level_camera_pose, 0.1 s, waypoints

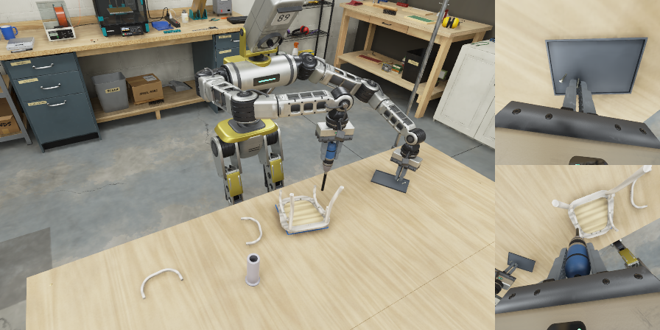R 290 629 897, 0 100 0, -99 0 -13, 35. L 687 891 1108, -2 100 -2, -70 0 71, 7. Base. Camera 907, 1 60 80, 100 -2 0
R572657474500600500401500487035 L672723527498600498430500571007 B500500500

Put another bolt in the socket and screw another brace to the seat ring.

R572657474500600500401500486025 L672723527498600497429500571007
